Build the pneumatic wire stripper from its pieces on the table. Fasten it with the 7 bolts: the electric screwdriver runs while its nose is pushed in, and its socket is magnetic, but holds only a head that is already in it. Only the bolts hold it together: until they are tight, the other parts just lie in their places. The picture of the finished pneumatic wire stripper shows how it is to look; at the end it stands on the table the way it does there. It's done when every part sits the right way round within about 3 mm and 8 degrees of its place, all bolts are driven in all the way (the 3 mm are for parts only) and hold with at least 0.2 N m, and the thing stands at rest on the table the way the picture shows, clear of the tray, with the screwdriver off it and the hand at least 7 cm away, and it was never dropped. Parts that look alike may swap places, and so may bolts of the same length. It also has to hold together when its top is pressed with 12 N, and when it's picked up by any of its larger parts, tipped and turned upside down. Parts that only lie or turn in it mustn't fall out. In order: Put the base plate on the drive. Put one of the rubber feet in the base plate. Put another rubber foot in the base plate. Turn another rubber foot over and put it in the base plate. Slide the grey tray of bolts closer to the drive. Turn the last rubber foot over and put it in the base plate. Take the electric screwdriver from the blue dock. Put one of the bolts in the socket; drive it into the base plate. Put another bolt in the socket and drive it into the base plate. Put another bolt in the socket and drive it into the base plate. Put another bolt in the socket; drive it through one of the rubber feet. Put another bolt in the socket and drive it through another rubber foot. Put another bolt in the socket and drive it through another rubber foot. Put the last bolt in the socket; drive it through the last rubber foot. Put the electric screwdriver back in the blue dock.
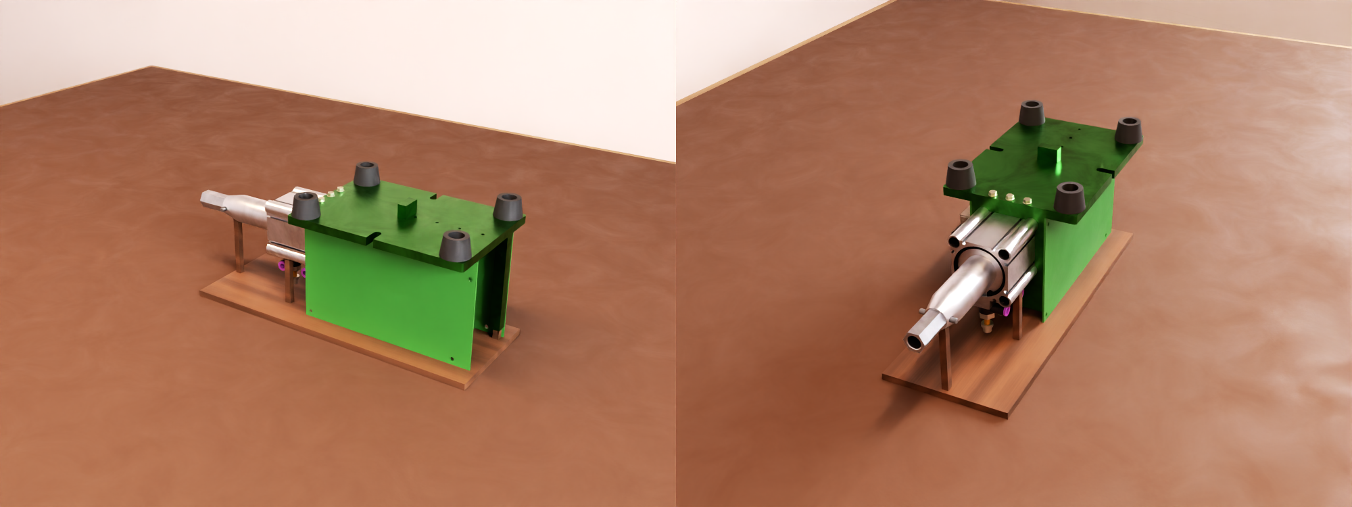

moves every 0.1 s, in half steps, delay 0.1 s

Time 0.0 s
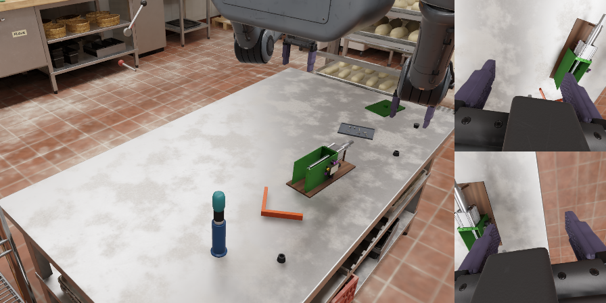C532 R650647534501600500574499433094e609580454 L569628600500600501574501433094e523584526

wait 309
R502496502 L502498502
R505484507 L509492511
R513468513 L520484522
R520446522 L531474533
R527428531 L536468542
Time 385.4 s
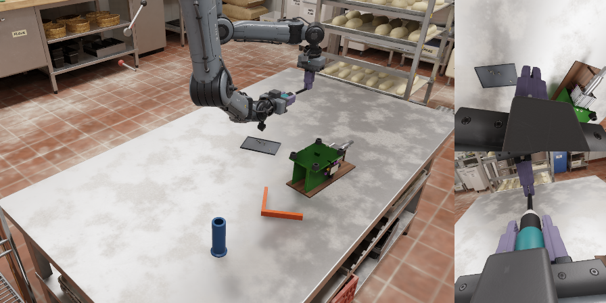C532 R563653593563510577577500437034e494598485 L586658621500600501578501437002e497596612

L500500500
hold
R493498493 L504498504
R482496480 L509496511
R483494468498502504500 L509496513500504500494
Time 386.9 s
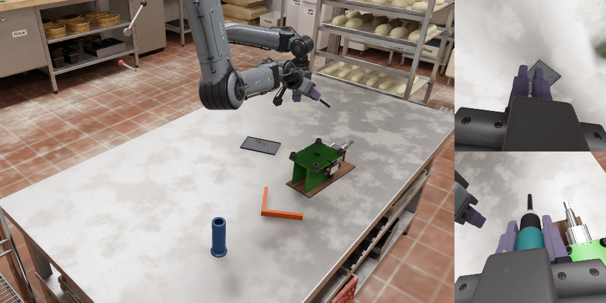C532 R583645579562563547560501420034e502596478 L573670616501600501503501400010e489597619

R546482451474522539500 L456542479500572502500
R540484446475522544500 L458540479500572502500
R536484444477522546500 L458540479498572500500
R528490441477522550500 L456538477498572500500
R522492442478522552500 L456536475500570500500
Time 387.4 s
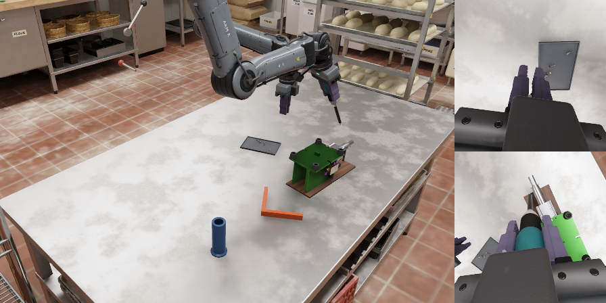C532 R595640565537591518542501409034e509594493 L561682611501600500438501422010e485595632

R518498448481520546500 L460536476500570500500
R510510459486516537500 L460538478498570500500
R505520474491512525500 L458540479498570500500
R501524490 L456538481500570500500
R500518498 L464538482500560500500
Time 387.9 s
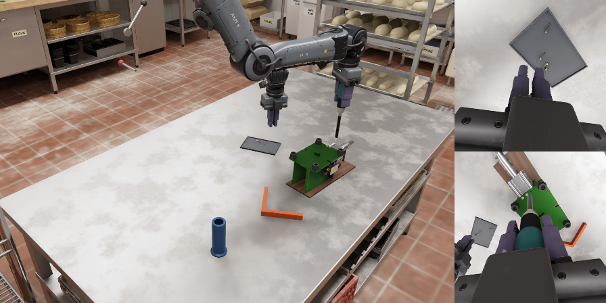C532 R600641552500600500526500403034e521587507 L548692605501600499402500478010e487591642

R500508500 L475546485500542500500
L489546493500524500500
L498536498
L502520498
L500508498
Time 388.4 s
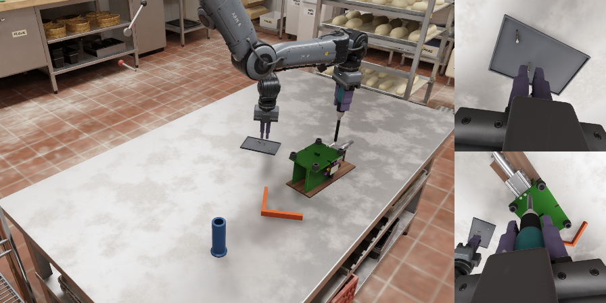C532 R600644552500600500526500403034e521587507 L543704602500600500401500513010e491590642

hold
hold
hold
hold
hold
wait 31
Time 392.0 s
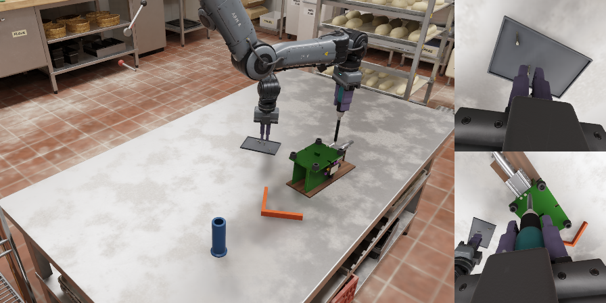C532 R600644552500600500526500403034e521587507 L543705602500600499401500513010e491590641

hold
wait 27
R500504500 L500508500
R498510500 L502520500
R496514500 L502528500
R498514498 L502528498
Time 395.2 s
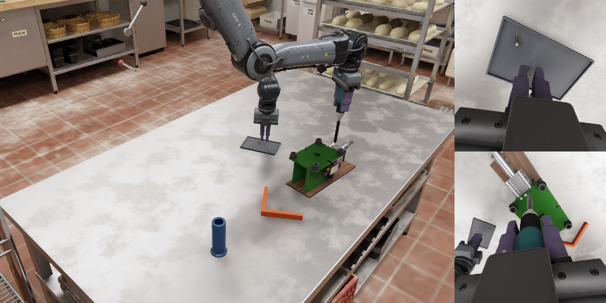C532 R599645552500600500526500403034e521587507 L543707602500600499401500513010e492591640

R498510498 L502524498
R500502500 L502516498
L502510500500498500500
L502508502
L502506500
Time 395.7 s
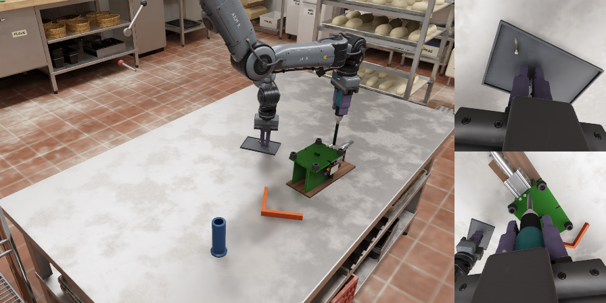C532 R599647552500600500526500403034e521587507 L543713602500600499401500512010e495592636

hold
hold
hold
hold
hold
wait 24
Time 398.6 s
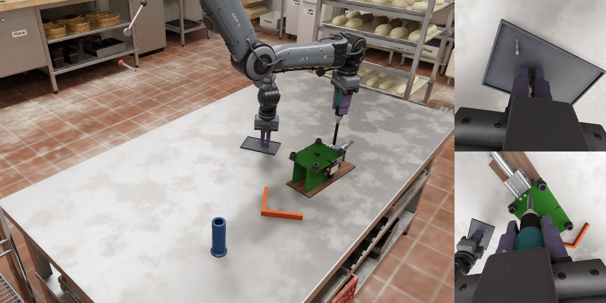C532 R599647552500600500526500403034e521587507 L543713602500600499401500512009e495592635

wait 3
R502500498
R502502498
R500502498
R500504500
R500508500
